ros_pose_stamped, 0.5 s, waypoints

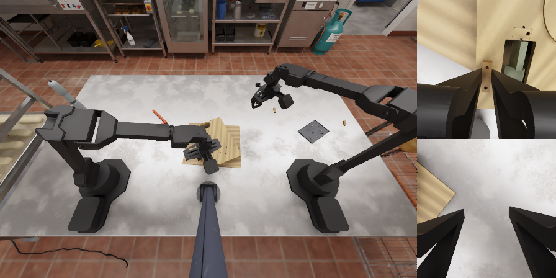R 398 -241 901, 13 11 -99, 64 -76 0, 46. L 152 26 814, 0 0 -100, 38 -92 0, 8. Head 0 60. Camera -93 0 1412, 50 0 -87, 0 -100 0
right_pose: {position: {x: 0.3978, y: -0.2408, z: 0.9006}, orientation: {x: -0.936, y: -0.342, z: -0.081, w: 0.030}}
right_gripper: {position: 0.0463}
left_pose: {position: {x: 0.1520, y: 0.0257, z: 0.8140}, orientation: {x: -0.981, y: -0.195, z: -0.002, w: 0.002}}
left_gripper: {position: 0.0082}
head: {pan: 0.001, tilt: 1.046}

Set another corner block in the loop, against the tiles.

right_pose: {position: {x: 0.3979, y: -0.2408, z: 0.9006}, orientation: {x: -0.936, y: -0.342, z: -0.081, w: 0.030}}
left_pose: {position: {x: 0.1520, y: 0.0258, z: 0.8118}, orientation: {x: -0.981, y: -0.195, z: -0.002, w: 0.003}}
left_gripper: {position: 0.0000}
